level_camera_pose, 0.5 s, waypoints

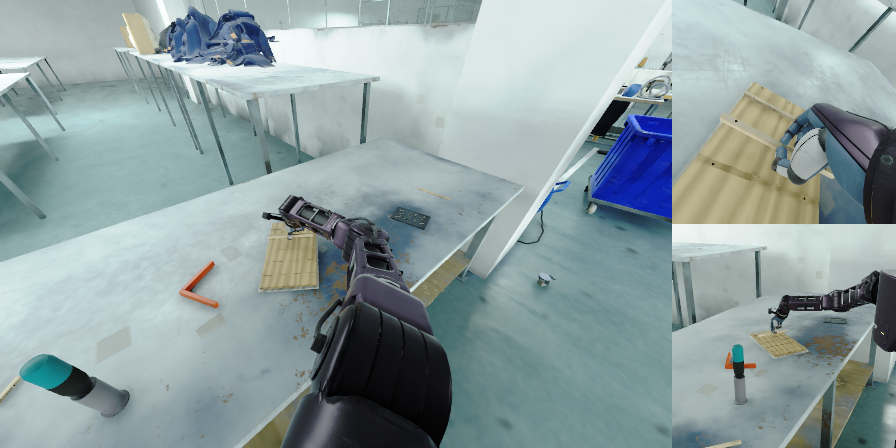R -163 562 618, -19 98 -9, 6 10 99, 0, tips 15 30 91, 16 45 91, 6 37 55, -8 35 49, -18 34 45. Base. Head -70 39. Camera 606, 0 63 77, 100 0 0
R459641404481598491506510599000t500500500i500500500m500500500r500500500l500500500 B500500500 E500500

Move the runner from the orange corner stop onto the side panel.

R459642404481598492506510599000t500504498i501496498r500499501
